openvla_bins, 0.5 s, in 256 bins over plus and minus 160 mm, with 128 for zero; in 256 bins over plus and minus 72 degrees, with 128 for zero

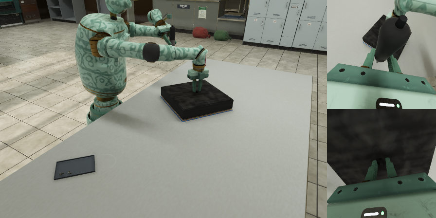R 194 -115 1316, 0 87 50, 93 -19 33, 24. L 53 -412 1411, 52 84 -12, -71 35 -61, 35. Base. Camera 1407, 0 -87 -50

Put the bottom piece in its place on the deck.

128 97 111 128 128 128 56 128 128 128 128 128 128 60 128 128 128
